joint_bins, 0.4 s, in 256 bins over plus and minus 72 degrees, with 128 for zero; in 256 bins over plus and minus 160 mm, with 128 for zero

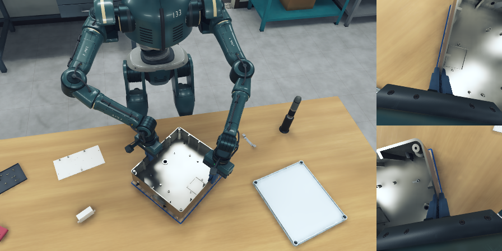R joints 78 26 -105 84 81 -69 112, 486 -114 838, 1 0 -100, -78 -63 -1, 3. L joints 73 14 -92 42 90 -60 -24, 637 117 839, 15 -20 -97, -78 -63 1, 3. Torso joints 443. Base. Camera 1215 -150 1978, -60 16 -79, 20 98 4

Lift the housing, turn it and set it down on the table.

129 130 128 129 129 127 108 0 130 145 123 164 115 130 170 1 128 128 128 128
